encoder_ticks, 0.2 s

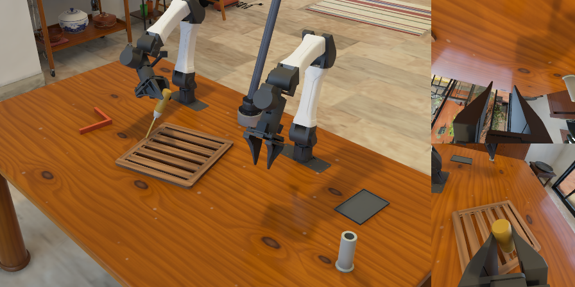R joints 10 -15 130 30 42 107, 330 -95 193, 26 80 -54, 92 -4 38, 31. L joints -13 -18 118 45 91 1, 347 366 148, 56 14 -81, -24 97 0, 40. Camera 1321 1198 1026, -58 -61 -54, -72 69 -2
2163,1874,3524,2384,2529,3271,31,1904,1838,3394,2556,3081,2058,40

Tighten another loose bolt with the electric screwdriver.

2168,1905,3492,2383,2530,3275,21,1904,1838,3394,2556,3081,2058,40
